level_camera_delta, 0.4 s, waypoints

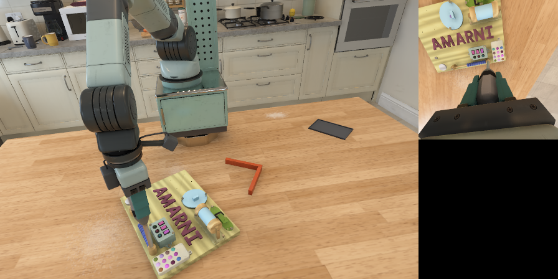R -174 396 377, -1 100 0, 54 0 -84, 34. Camera 575, -4 54 84, 100 7 0

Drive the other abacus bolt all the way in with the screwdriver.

R500503501500500500467
